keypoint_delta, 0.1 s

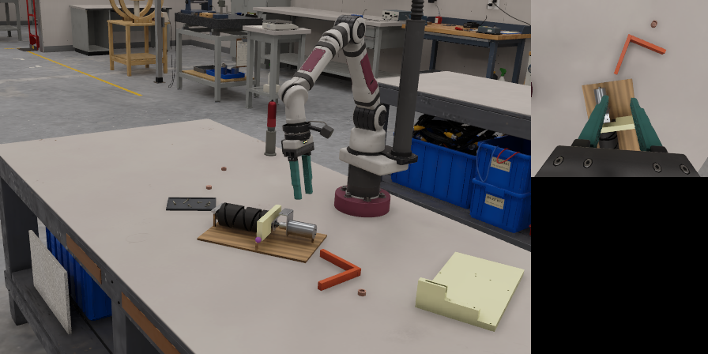R 114 531 1460, 15 98 -9, -58 2 -81, 40. Camera 699, 1 32 95, 100 -4 0

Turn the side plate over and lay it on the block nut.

R532495467513496490514496490
